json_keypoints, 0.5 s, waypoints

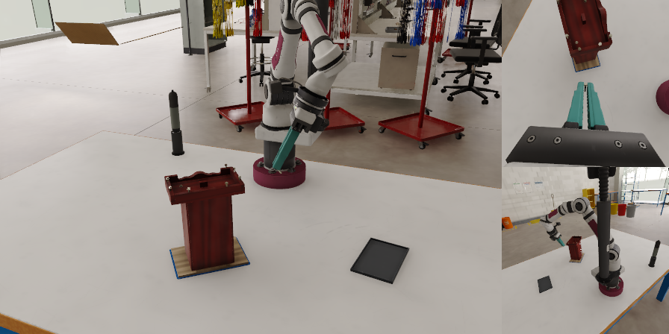R 397 142 239, 18 -39 -90, -93 -37 -3, 6. Camera 1274 463 649, -83 -37 -41, -40 92 -2
{"arm": {"points": [375.6, 188.6, 347.2, 409.2, 146.4, 239.3, 385.0, 136.8, 238.6]}}

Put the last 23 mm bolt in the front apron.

{"arm": {"points": [409.5, 93.2, 349.3, 456.4, 10.6, 275.4, 437.8, 3.4, 274.2]}}
